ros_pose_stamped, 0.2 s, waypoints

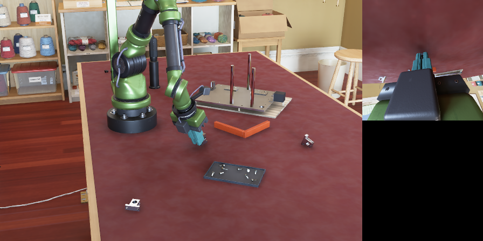R 171 -235 26, 36 32 -88, -66 75 1, 6. Camera -162 -1522 617, 20 91 -37, 98 -22 -1
pose: {position: {x: 0.1709, y: -0.2346, z: 0.0261}, orientation: {x: -0.339, y: 0.907, z: 0.091, w: 0.233}}
gripper: {position: 0.0060}

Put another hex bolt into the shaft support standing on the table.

pose: {position: {x: 0.1710, y: -0.2351, z: 0.0243}, orientation: {x: -0.340, y: 0.907, z: 0.091, w: 0.233}}
gripper: {position: 0.0041}
